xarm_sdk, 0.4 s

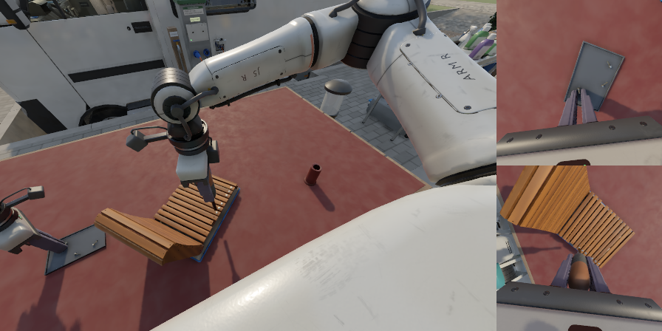R 394 -37 174, 0 0 -100, 95 -30 0, 33. L 504 425 16, -3 5 -100, -84 -55 0, 10. Base. Head -25 50. Camera 140 -33 554, 58 -27 -77, -42 -91 0
right.set_servo_cartesian([394.3, -37.0, 174.1, 180.0, 0.2, 72.5])
right.set_gripper_position(219)
left.set_servo_cartesian([504.1, 424.9, 15.6, -179.8, 3.2, -56.8])
left.set_gripper_position(67)
base.move(0.0, 0.0, 0.0)
head.move(-25.1, 50.0)

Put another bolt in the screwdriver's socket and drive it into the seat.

right.set_servo_cartesian([394.1, -36.9, 174.2, 180.0, 0.2, 72.5])
right.set_gripper_position(0)
left.set_servo_cartesian([504.0, 424.9, 13.7, -179.8, 3.2, -56.8])
left.set_gripper_position(5)
base.move(-0.2, 0.0, 0.0)
